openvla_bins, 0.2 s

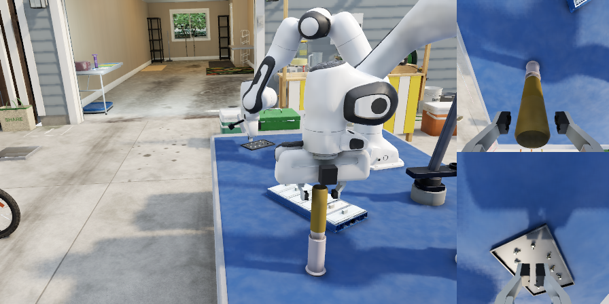R 108 -68 1783, 3 94 33, -11 -33 94, 7. L 205 93 806, 3 94 33, 100 -5 5, 56. Camera 1322, -3 -95 -33

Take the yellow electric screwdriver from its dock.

128 128 128 128 128 128 27 128 135 131 128 128 128 178
